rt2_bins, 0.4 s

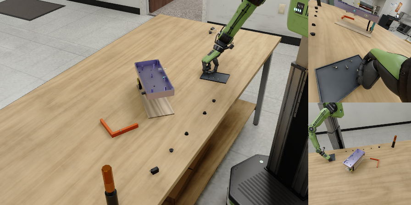R 98 -511 1, 7 25 -97, 95 -31 -1, 0, tips 18 39 106, 20 52 107, 7 45 66, -10 42 59. Base. Camera 1134 699 937, -39 -71 -58, -86 50 -4

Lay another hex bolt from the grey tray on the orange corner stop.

0 130 108 162 136 128 157 255 128 128 128 128 128 128 128 128 128 128 128 128 128 128 128
